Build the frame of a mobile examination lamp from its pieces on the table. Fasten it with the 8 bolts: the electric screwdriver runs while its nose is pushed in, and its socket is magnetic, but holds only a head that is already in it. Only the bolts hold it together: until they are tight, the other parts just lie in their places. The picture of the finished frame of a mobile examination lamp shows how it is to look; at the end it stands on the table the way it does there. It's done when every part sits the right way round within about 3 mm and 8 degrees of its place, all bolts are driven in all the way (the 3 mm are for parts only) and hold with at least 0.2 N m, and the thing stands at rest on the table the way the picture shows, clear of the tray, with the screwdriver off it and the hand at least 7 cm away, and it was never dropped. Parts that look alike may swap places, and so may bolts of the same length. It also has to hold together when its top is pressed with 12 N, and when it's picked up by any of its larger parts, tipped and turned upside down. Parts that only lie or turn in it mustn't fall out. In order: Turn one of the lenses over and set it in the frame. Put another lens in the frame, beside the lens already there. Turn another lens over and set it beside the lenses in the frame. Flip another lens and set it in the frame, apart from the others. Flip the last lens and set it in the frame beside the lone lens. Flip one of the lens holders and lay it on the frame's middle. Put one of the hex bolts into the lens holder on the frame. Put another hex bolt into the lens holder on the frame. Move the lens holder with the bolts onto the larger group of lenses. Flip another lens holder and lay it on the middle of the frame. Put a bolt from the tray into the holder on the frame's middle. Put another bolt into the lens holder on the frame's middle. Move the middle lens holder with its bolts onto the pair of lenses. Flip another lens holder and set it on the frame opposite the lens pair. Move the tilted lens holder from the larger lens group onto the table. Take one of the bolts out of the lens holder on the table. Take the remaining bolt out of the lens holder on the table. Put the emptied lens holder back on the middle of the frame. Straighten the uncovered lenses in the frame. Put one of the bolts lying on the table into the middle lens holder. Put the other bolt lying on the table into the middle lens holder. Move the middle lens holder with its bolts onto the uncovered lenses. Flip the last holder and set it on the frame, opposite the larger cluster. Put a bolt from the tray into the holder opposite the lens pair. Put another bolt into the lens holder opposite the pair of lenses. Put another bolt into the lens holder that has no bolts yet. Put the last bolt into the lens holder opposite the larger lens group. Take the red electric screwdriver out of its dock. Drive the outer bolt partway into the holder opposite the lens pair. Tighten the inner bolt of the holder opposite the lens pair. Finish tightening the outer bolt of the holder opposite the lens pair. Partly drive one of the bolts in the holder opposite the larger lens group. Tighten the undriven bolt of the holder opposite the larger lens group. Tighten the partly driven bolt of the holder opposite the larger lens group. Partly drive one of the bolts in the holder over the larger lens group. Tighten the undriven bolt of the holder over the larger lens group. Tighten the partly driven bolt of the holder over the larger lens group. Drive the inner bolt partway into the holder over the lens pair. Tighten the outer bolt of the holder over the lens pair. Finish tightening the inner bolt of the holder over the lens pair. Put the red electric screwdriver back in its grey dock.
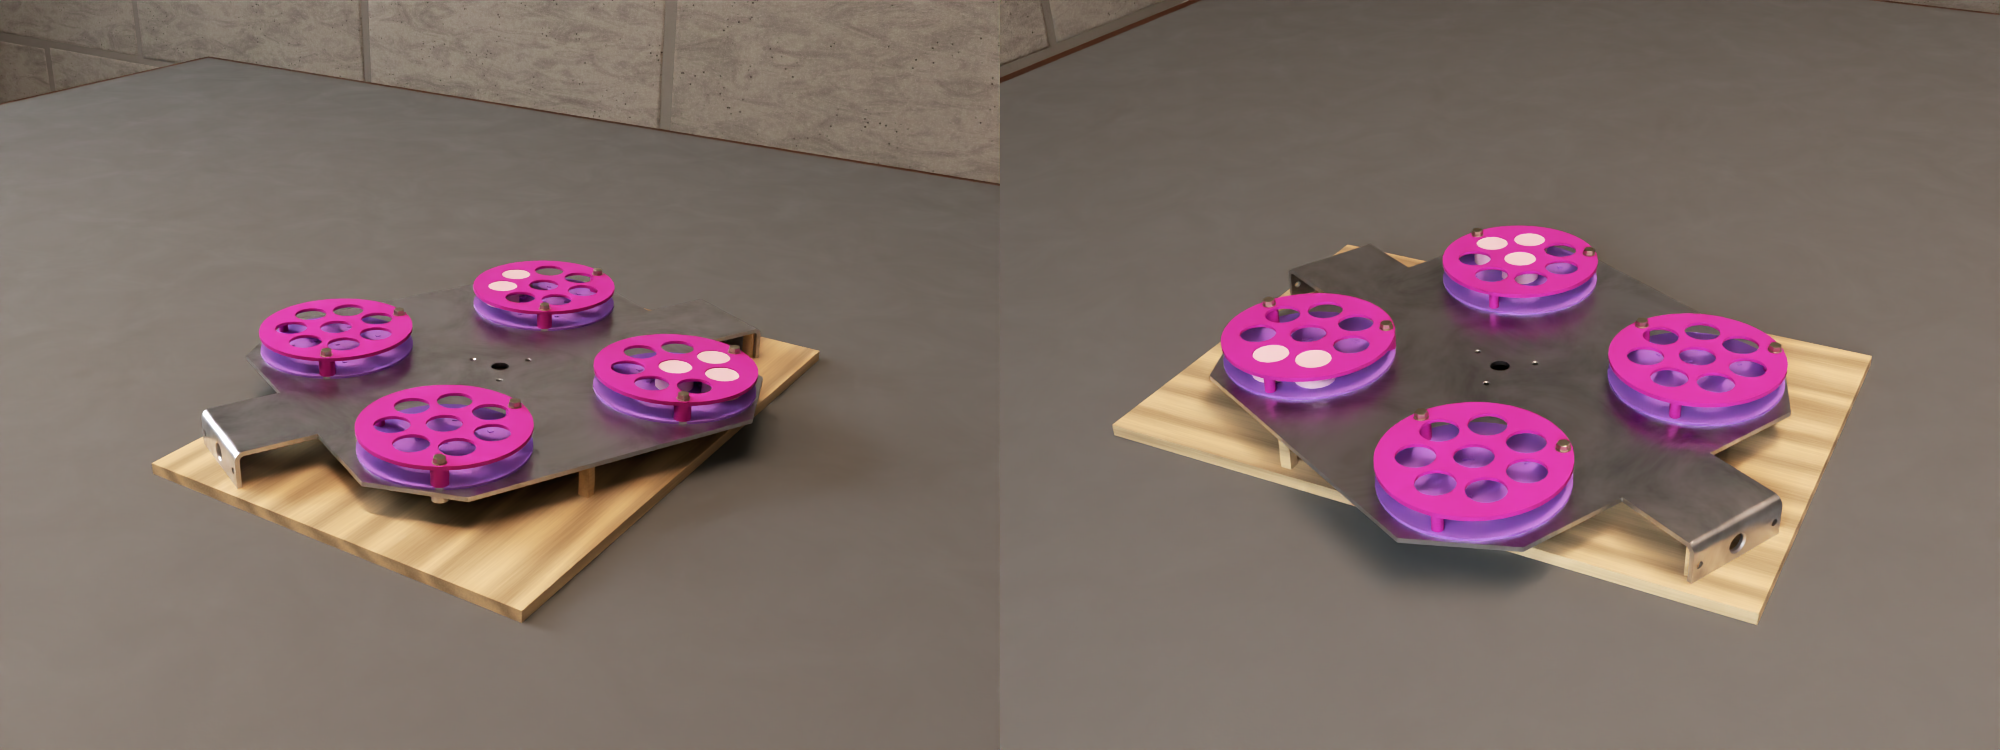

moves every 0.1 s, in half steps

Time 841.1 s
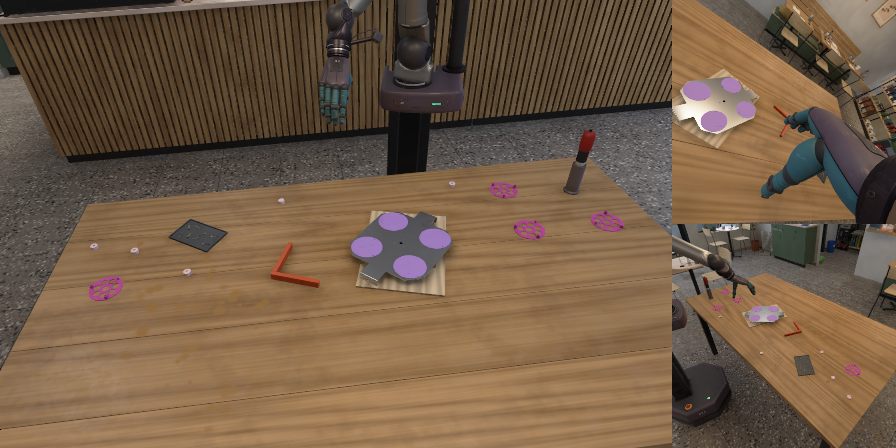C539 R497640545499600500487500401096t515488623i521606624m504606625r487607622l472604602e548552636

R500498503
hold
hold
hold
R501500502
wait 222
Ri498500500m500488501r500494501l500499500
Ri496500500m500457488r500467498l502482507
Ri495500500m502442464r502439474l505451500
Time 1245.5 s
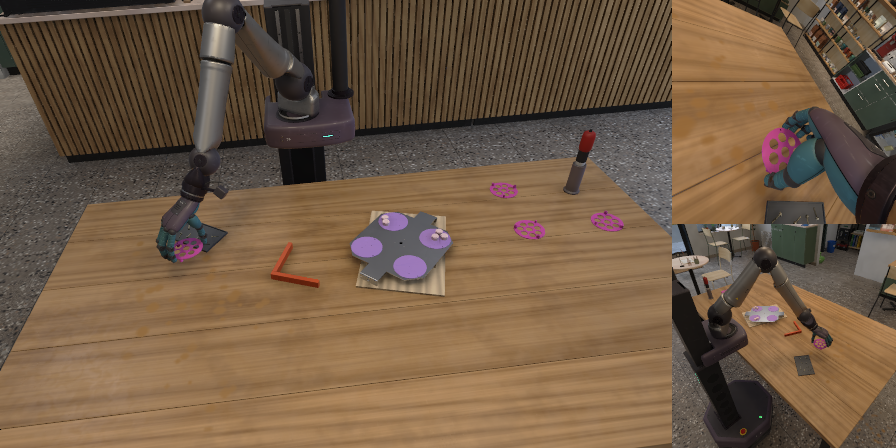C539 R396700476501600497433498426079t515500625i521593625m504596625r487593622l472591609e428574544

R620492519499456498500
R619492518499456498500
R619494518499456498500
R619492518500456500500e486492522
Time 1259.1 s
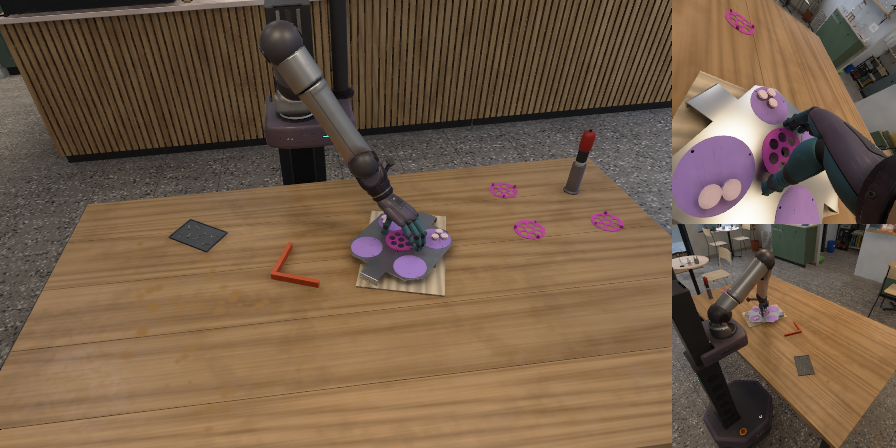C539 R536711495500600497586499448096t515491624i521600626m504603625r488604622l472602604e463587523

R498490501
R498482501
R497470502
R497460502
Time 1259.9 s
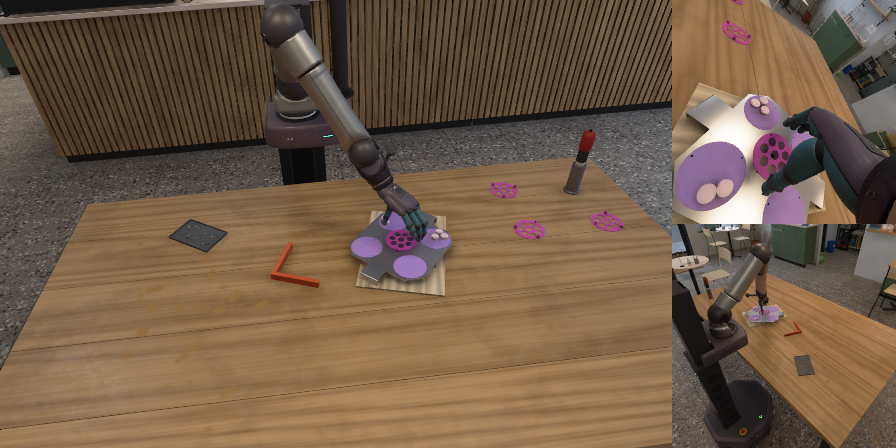C539 R536702495500600497586498448096t515491624i521600626m504603625r488604622l472602604e464579529

R498486501
hold
hold
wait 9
Ri500503499m500495500r500499500
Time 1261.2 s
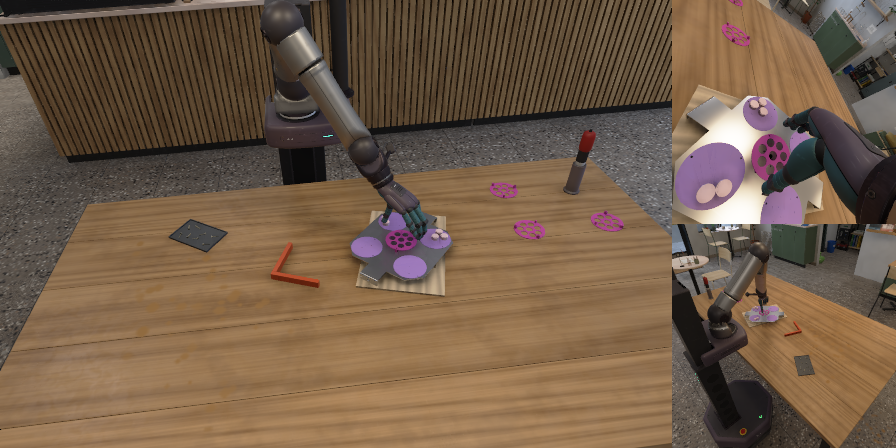C539 R536701495500600497586499448096t515491624i521600626m504603625r488604622l472602604e464578531

Rt500499500i498504499m500473495r500483500l501495502
Rt500498499i496505498m501449476r500454488l503470505
Rt500498499i495504498m502452458r502441459l506443487
Rm503473458r503460451l506447459
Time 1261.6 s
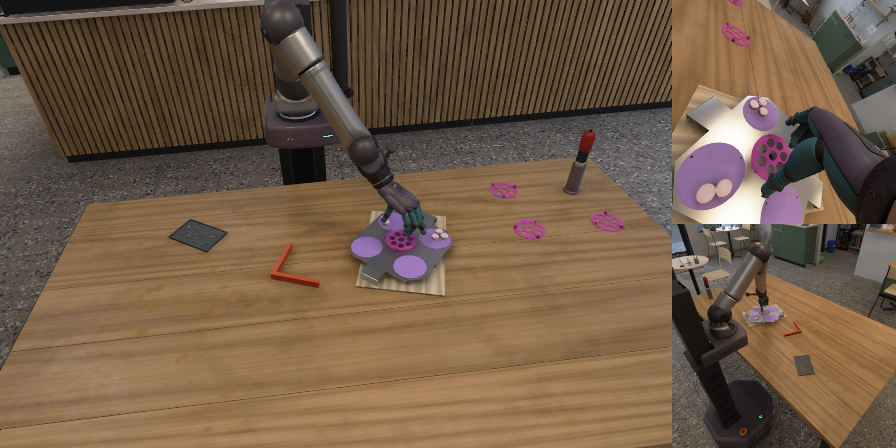C539 R536701495500600497586499448075t515489623i517605624m505552600r488553605l472564608e464578531

Rt500499500r502486465l507474455
Rl501498473
Rm500499497l499503491
Rr500500498l500501497
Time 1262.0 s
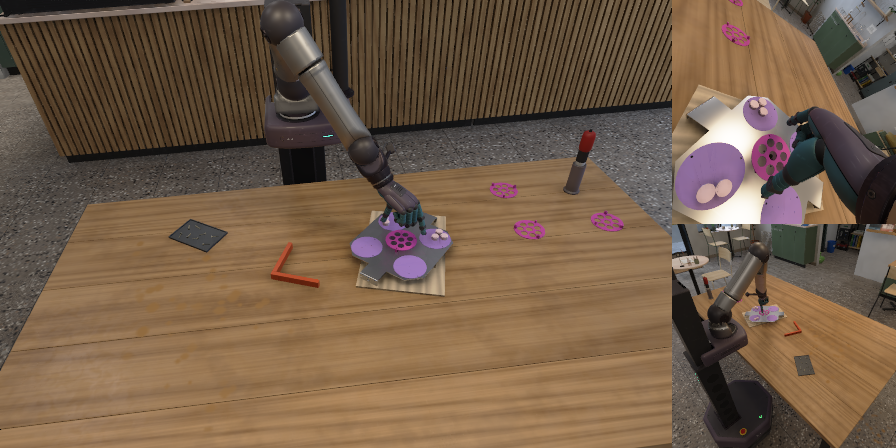C539 R536701495500600497586499448072t515488623i515606623m506544575r490540570l479539563e464578531

Rr500501496l500499497
Rl500499498
Rr500500498
Rr500500499
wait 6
R494498502
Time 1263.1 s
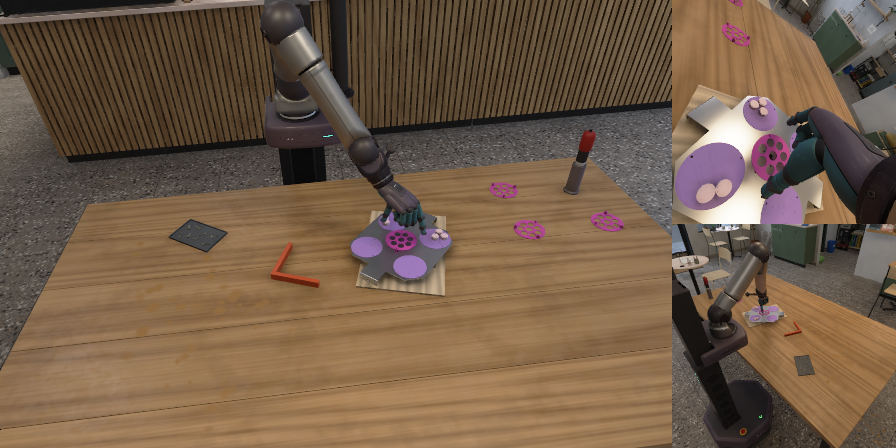C539 R536701495500600497586499448072t515488623i515606623m506543574r490540566l479539560e464578531

R487498502503502500500
R471498501507504503500t500509502i500484502
R451498501511506505500t500512501i500482498
R427500498516510508500t500513501i500485495
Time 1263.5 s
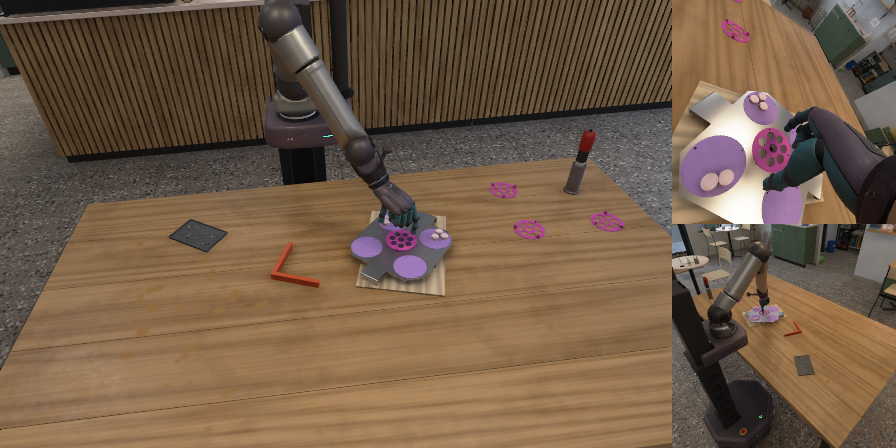C539 R532701495498600500585502447053t515498625i515589623m506543574r490540566l479539560e463577531

R403500499523512511500t500509497i501487483
R383500498527516513500t500509492i501489486
R370500501528516512500t500512483i501490490e473476527
R362500501529518509500t501510486i501491498
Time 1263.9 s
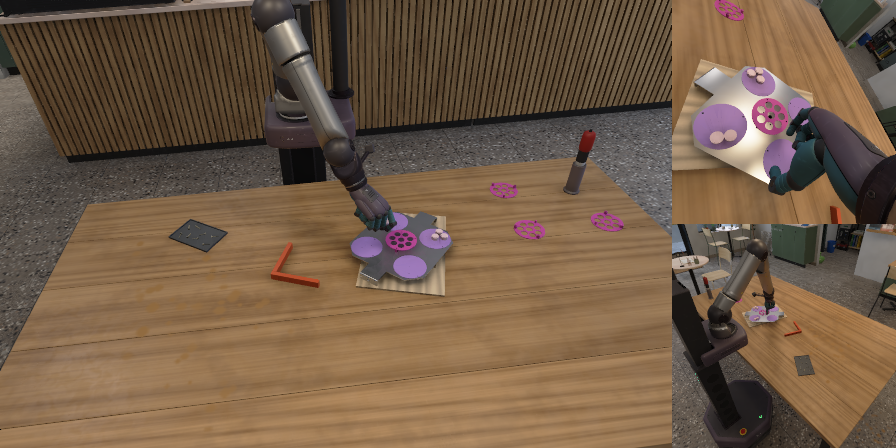C539 R517701495493599513580513442034t516511616i517575608m506543574r490540566l479539560e459573535

R362500501526516506500t500511491i500495500
R361502499527516503500t501510497i500496500
R360502500526514501500t500501499
R360500500523514498500t500503498i501492497m500500498r500500498l500500498
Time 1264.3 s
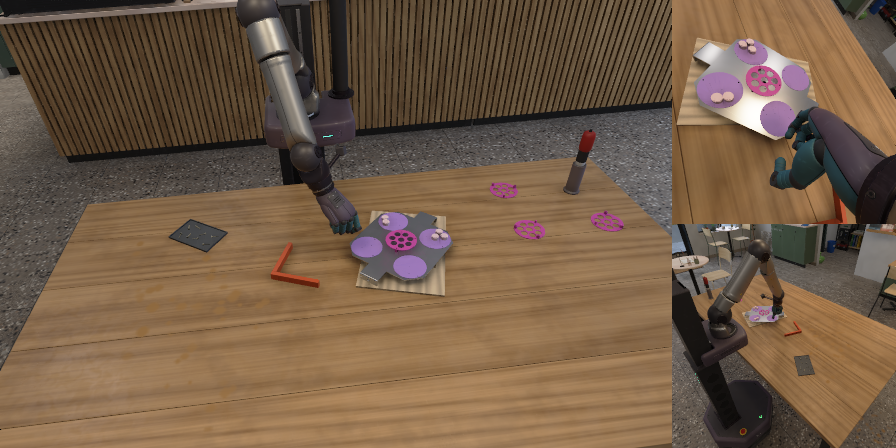C539 R492702496493595529574524437020t517521607i517568608m506543574r490540566l479539560e450572538

R358498502519514496500t500509497i502488495m500500497r500500497e434504511
R358498502515514494500t501511497i502488496m500500497r500500497l501500497
R356498503514512492500t501514496i502487496m500500497r500500497l501501497
R356500503511510492500t502512497i502489497m500500497r500500497
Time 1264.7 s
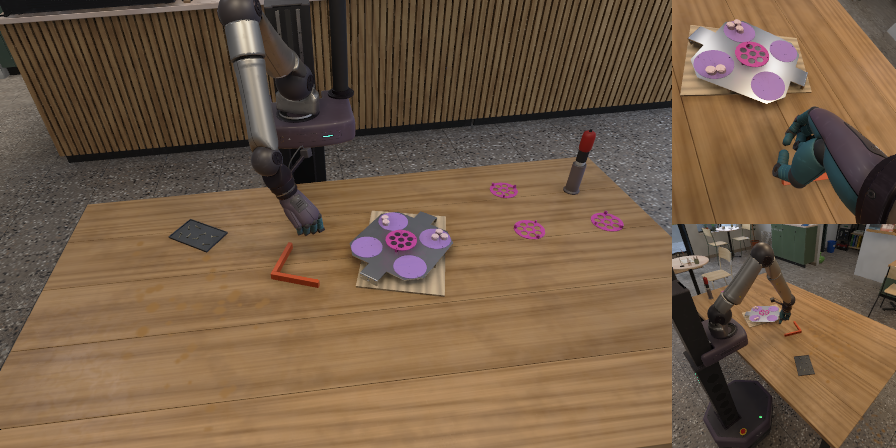C539 R473701496498593537570527435001t517533603i519554603m506543570r490540563l479539556e439573540

R356500503509508491500t501510497i501492498m500500497r500500497l500500498
R355502504506508488500t500493504i498510506m500500502r500500502l500500502
R358500504503506488500t500495503
R356502506501506487500t500496503m500500503r500499503l500500502
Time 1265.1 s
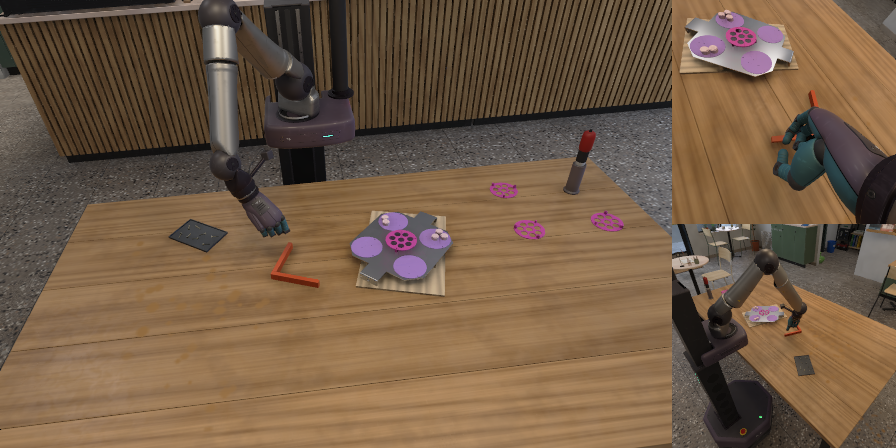C539 R448702497506591541569525432003t518533606i518559607m506543571r490540563l479540557e426576543

R358502504499504488500m500500502r500500502l500500502
R356502506496502488500m500500502r500500502
R358502504495500489500m500500502
R359500506492498489500m500500502l500499501
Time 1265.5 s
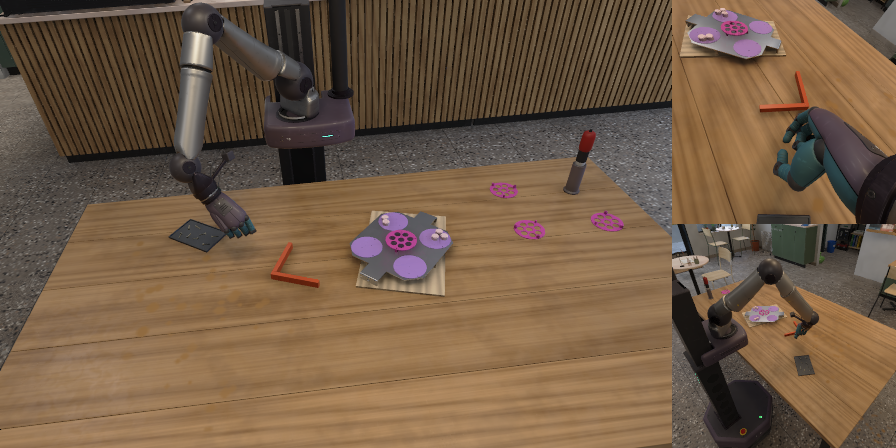C539 R426702498513591539570520431003t518533606i518561608m506543573r490540565l479540559e414581547

R360500508492496489500m500501502
R360500508489494488500
R360502508489492488500e437556516
R361500507487490489500
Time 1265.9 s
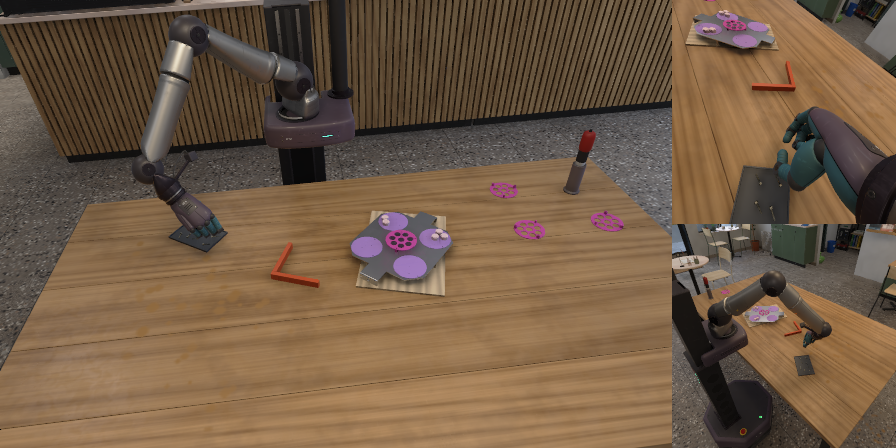C539 R404702499517592534573511433004t518533606i518561608m506544575r490540565l479539559e403588551

R363500505487488489500
R370500505487488489500
R384500507489488491500
R405500509491490494500
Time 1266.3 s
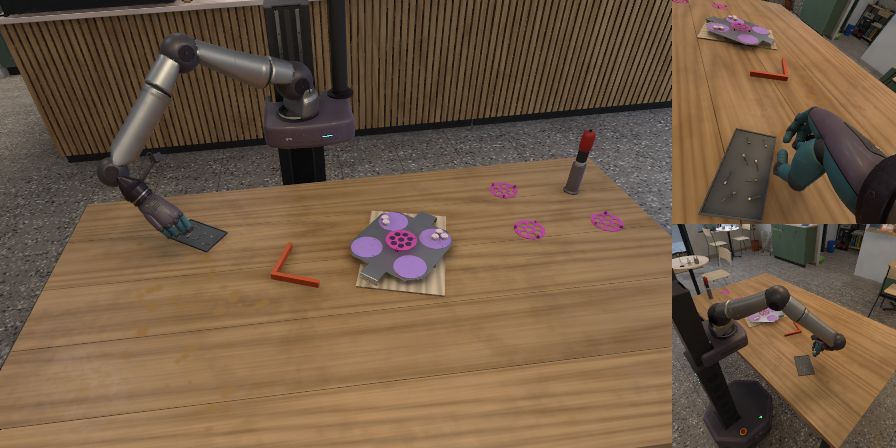C539 R384702499521593529578502437004t518533606i518561608m506544575r490540565l479539559e394599552

R431500508492492496500
R457498506
R478498504
hold
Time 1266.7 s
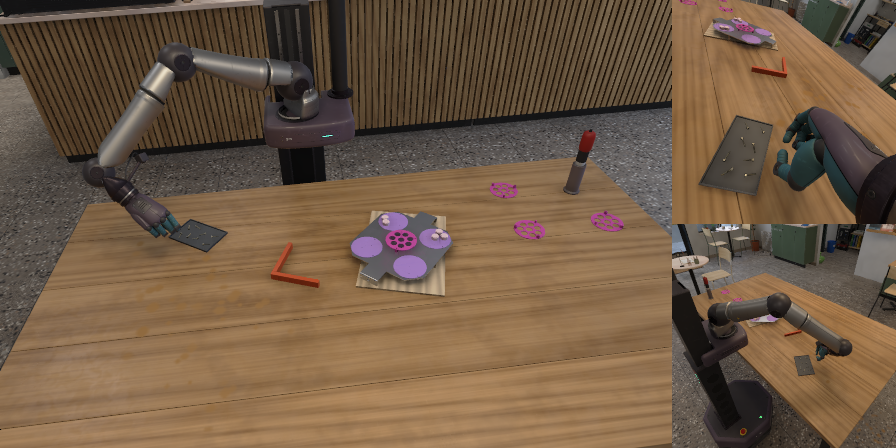C539 R377702500521594527579499439004t518533606i518561608m506544575r490540565l479539559e390605553

hold
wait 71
R505500504499502498500
R509502506498506497500
R514504509496512495500
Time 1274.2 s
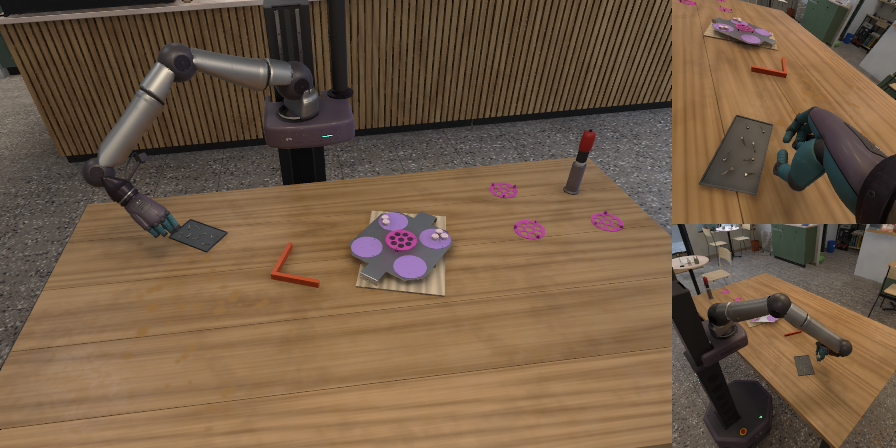C539 R377703500522594526579499438004t518533606i518561608m506544575r490540565l479539559e390606554

R521508515494518495500
R528512519494526495500
R536516523494534495500
R540518525495540494500
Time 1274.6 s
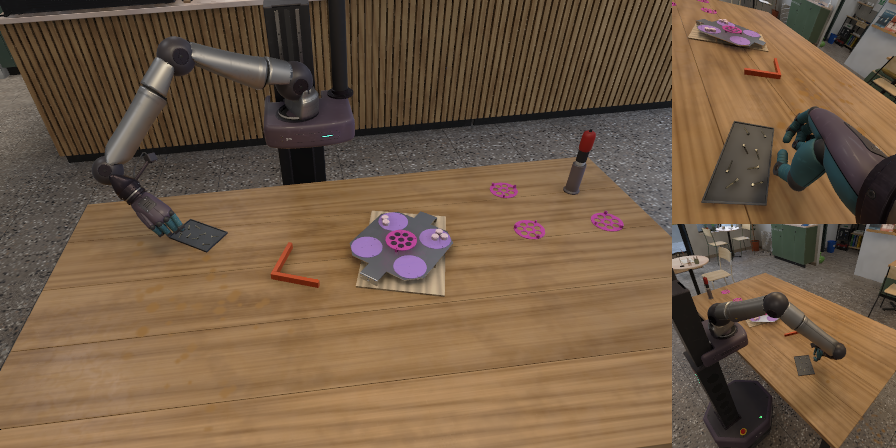C539 R381705502528594521571495429004t518533606i518561608m506544575r490540565l479539559e389602559

R543518526496544495500
R542516527499546498500
R540514525501546502500
R539514523504546502500
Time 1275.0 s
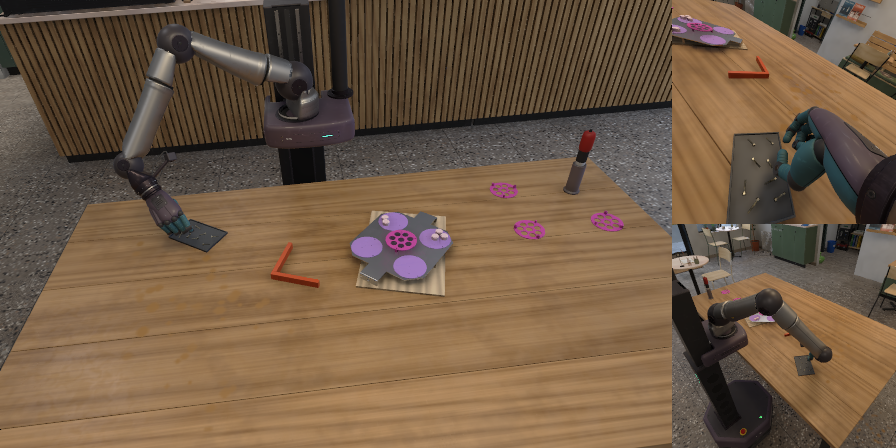C539 R387708505533594512552493415004t518533606i518561608m506544575r490540565l479539559e389596566

R538514522507546503500
R532514521508542504500
R530512518508536504500
R522508514507528503500
